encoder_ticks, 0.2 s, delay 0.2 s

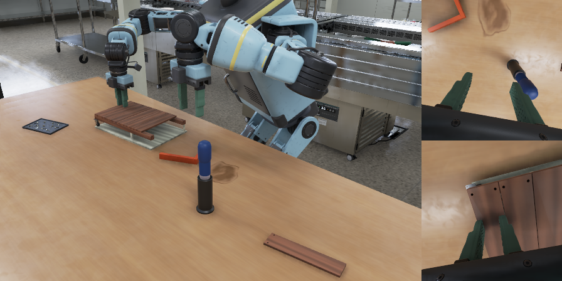R joints 119 44 -102 106 -93 79 -145, 496 -215 70, -1 -1 -100, -45 89 0, 24. L joints 120 72 -70 113 -82 109 -123, 434 387 252, 0 0 -100, -25 97 0, 60. Torso joints 376. Base. Camera 777 1259 619, -37 -82 -44, -91 42 0
3403,2553,892,3250,988,2951,396,24,3410,2864,1251,3329,1118,3284,644,60,376,0,0,2048

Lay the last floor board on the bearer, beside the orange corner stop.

3440,2586,917,3279,1024,2995,416,24,3420,2886,1263,3279,1112,3311,674,60,376,0,0,2048
